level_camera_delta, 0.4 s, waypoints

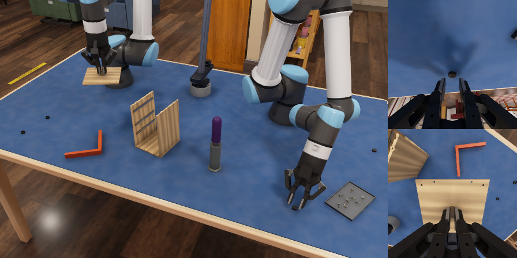R -341 576 1162, -3 100 2, -100 -2 -9, 7. L 323 808 730, -30 86 -40, 80 0 -60, 27. Camera 845, 0 59 81, 100 0 0

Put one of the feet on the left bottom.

R595478448501451500493 L500500500500500500500
